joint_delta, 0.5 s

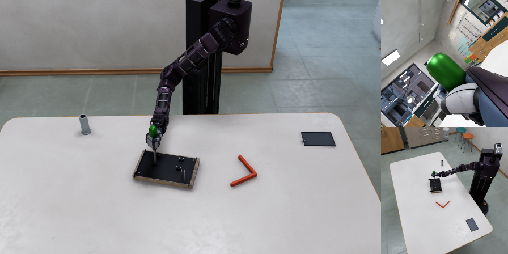R joints -43 25 62 78 54 19 83, 106 -714 205, 89 -44 10, -45 -88 13, 0, tips 29 54 86, 17 31 57, 4 30 57, -8 26 54, -18 26 51. Torso joints 687. Base. Camera 819 -1646 1328, -39 64 -66, 85 53 1

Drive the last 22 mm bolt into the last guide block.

R498496514516504481491500t499501498i501508487m499510493r500509492l500508489 B500500500
